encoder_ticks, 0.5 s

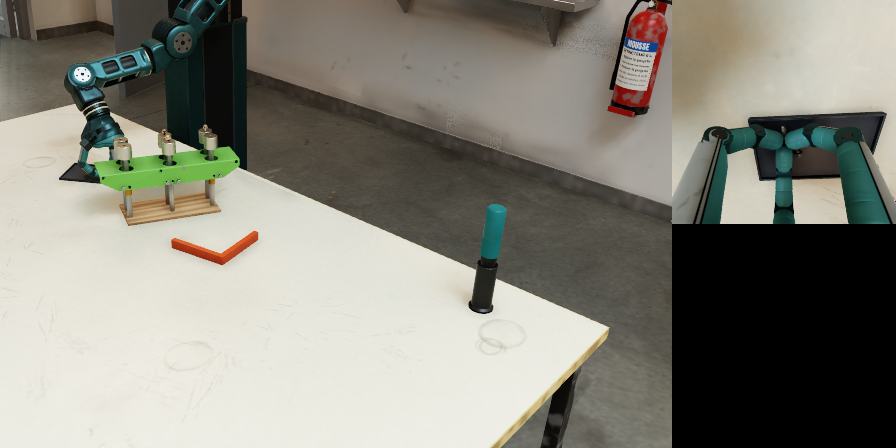R joints 100 39 44 39 -92 76, 63 -487 767, 0 0 -100, -100 -3 0, 5, tips 0 -11 137, 9 5 137, -10 6 136. Torso joints 675. Base. Camera 1596 -1465 1572, -56 69 -46, 76 65 5
3188,2491,2545,2491,1003,2912,5,0,-11,137,9,5,137,-10,6,136,675,0,0,2048

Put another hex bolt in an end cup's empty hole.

3188,2491,2545,2491,1003,2912,19,0,-18,137,16,9,137,-16,9,136,675,0,0,2048
